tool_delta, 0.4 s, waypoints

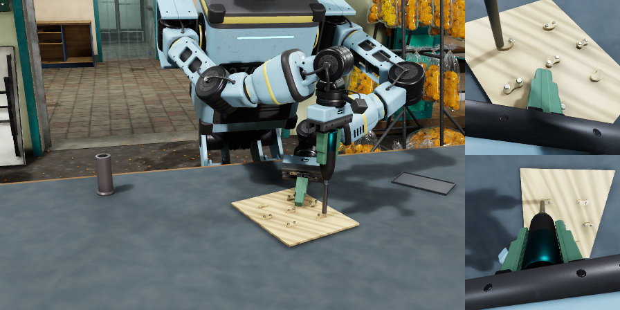R 215 356 1030, 0 100 0, -71 0 -70, 35. L 165 491 1088, -22 56 -80, -96 0 27, 0. Base. Camera 513, 0 32 95, 100 0 0

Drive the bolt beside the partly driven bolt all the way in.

R500500505500499500490 L494499503500498500500
